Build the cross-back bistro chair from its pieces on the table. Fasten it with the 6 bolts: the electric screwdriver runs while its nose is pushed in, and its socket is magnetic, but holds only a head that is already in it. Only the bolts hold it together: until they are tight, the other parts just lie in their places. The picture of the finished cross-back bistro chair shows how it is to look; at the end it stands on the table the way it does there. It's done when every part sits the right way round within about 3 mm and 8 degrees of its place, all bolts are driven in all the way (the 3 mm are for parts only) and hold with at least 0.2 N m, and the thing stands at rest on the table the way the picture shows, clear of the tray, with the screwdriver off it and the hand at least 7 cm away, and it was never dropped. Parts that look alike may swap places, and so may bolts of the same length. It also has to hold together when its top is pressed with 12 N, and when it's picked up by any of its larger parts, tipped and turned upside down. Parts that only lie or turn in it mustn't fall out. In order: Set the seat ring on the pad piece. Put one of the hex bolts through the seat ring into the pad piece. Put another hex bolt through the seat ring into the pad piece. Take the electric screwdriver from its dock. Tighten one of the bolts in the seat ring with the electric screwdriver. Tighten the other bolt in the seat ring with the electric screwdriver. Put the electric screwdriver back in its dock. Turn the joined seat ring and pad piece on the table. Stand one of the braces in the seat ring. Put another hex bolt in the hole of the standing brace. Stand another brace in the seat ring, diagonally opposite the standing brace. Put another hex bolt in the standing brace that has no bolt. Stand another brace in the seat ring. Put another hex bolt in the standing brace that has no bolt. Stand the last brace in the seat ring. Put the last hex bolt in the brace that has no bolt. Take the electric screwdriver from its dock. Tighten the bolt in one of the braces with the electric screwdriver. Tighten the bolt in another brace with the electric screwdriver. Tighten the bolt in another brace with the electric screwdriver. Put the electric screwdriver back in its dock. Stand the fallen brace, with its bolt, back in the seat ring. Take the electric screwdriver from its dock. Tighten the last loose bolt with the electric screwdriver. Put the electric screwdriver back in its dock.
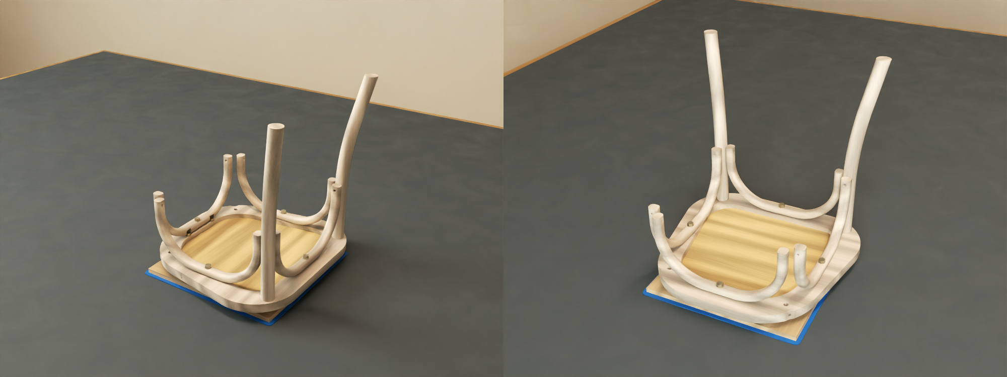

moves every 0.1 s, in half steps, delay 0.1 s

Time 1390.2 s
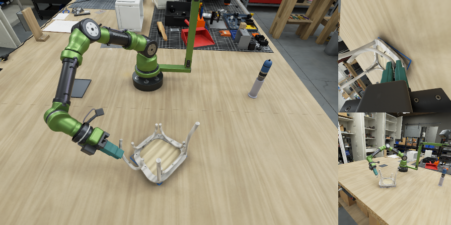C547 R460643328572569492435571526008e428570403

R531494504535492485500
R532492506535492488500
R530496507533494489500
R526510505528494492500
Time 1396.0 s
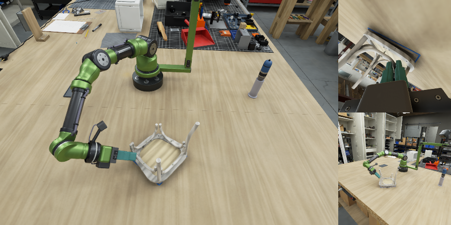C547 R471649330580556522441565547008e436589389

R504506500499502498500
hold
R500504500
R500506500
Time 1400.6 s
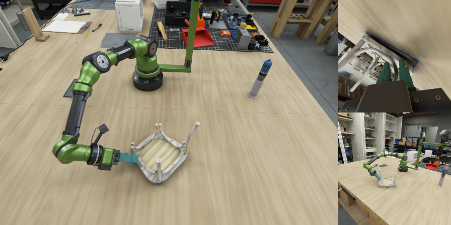C547 R471652329581555521442566547020e436591388

R497500495
R493500493
R490500492
R490500492
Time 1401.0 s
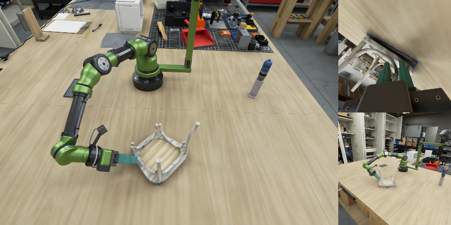C547 R470652328581555521442566547020e436593388

R493500493
hold
hold
hold
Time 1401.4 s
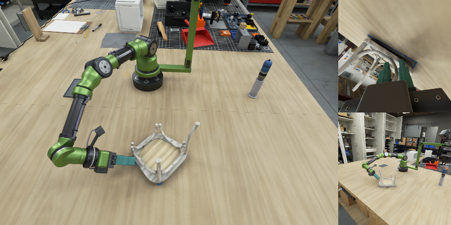C547 R469652327581555521442566547020e437595387

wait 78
R495494496
R490484487500500500536
R488460489
R492430495
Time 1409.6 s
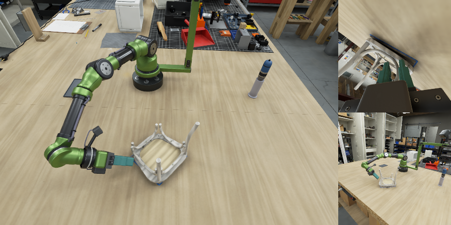C547 R468650325581555521442566547020e438596386

R496408500
R498398501
R504394502500498500500
R512396504
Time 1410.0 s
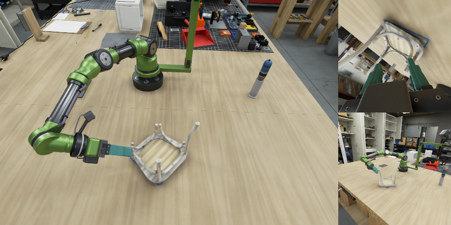C547 R467629325581555521442566547056e438588388

R529412517494492501500
R552434538489484505500
R570460556484478505500
R581480563482474504500e514416550
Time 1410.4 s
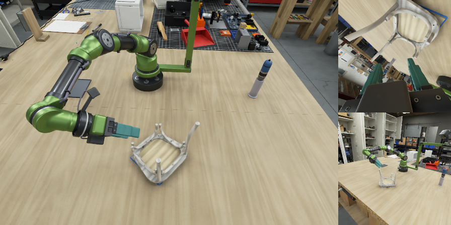C547 R475612331577559525437567538056e441573392

R584490563479472504500
R581494558479470504500
R577494556479470504500
R575494557479468504500
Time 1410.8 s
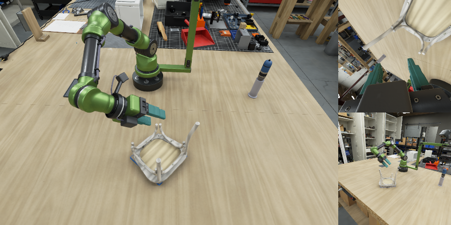C547 R493610344569565530429569513056e446557402

R574494558479468504500
R575494557478470502500
R574494555478470502500
R576492554479468501500
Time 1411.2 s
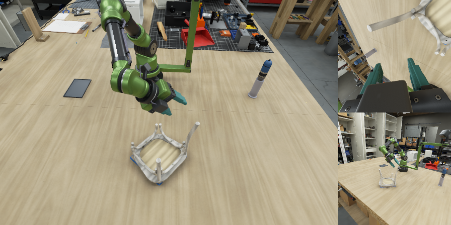C547 R509609357560572534428567484056e453548409

R576492554479468501500
R574492555478468499500
R573492556480468498500
R574490558480470498500
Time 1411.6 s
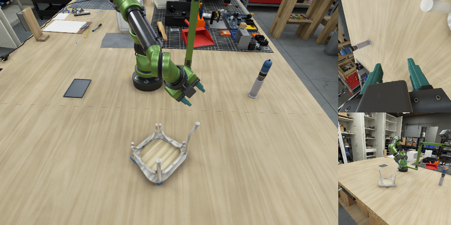C547 R526607369551578535435562457056e460542414

R575490557480470498500
R578492553480468498500
R579496555480468498500
R578496558479468497500
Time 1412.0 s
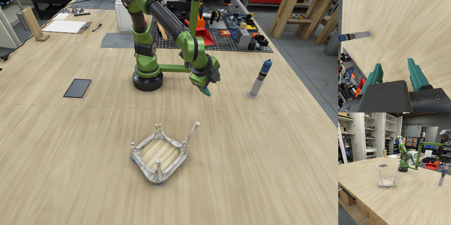C547 R542606381544583535449555434056e467539418

R575496557481468495500
R574494555481468495500
R575494552481470495500
R574494551481468495500
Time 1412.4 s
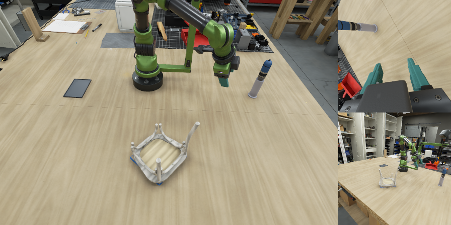C547 R559605394538587532469544416056e474538419

R571494550482468494500
R573492549482468494500
R571492550482468494500
R568494549481468493500
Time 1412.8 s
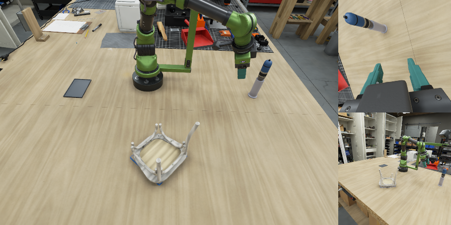C547 R575603405534590528492532406056e483540418

R570494548481468493500
R574492551481468493500
R578492553483468492500
R579492555483468492500
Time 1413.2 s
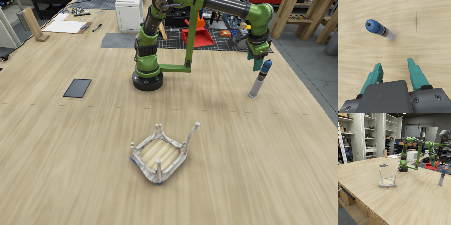C547 R591602416532592524517519403056e495544417

R581494555483468492500
R581494555483470492500
R577496551486474492500
R569502542489478493500
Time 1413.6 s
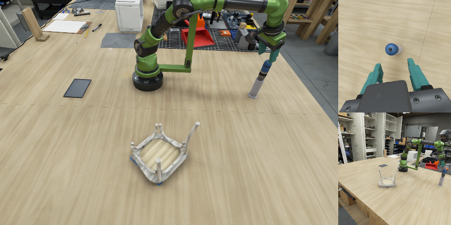C547 R608600428532593520540505409056e511550420

R547510530492484495500
R522518517496492498500
R508520505
R503514501499500498500
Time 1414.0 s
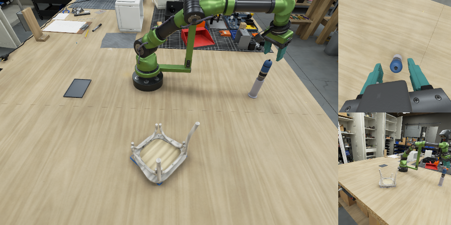C547 R617603433532593518549500413056e521556423

R501506502
R501502502
R500500500
hold
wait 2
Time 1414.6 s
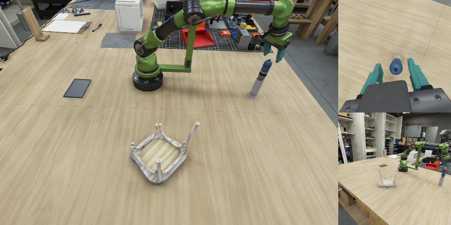C547 R617605433533593518549500413056e521556423

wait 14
R500504500
R501514502502500499500
R501524502e497508483
R503534501501500497500
R502540499502500496500
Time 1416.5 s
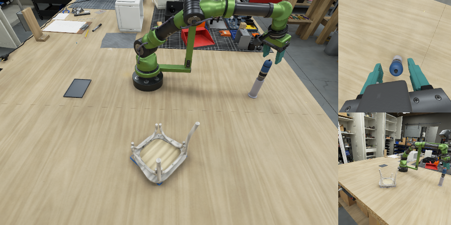C547 R617607434533593519549500413056e520557422

R498544501
R498542501
R498540501
R499534498
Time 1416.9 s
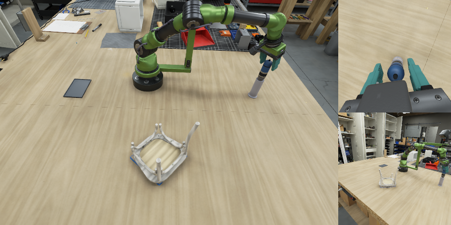C547 R617616434535592520549500413056e520558418

R499528498
R500522500
R500516500
R500512500
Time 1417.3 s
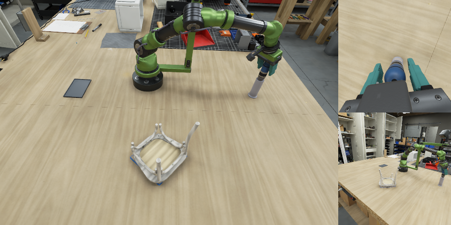C547 R617623434535592520549500413056e520560417

hold
R502504499
R502502499500500500460
R500500500500500500460
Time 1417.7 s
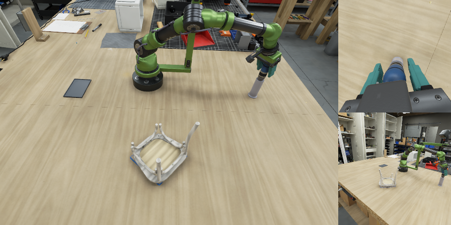C547 R617625434535592520549500413056e521560417

R500500500500500500460
R500500500
hold
R500500500500500500460
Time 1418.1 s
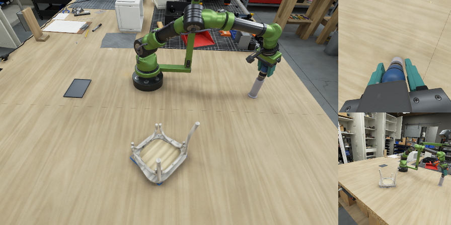C547 R617625434535592520549500413039e521560417

R500500500500500500490
R500500500500500500490
R500500500500500500490
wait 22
R500496500
R500484500
R500466500
R500440500
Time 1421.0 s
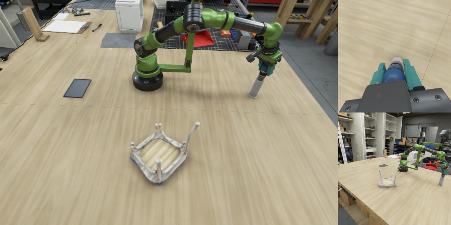C547 R617623433534592520549500413039e521560417

R501418497
R500404500
R496402500
R481414488500504500500
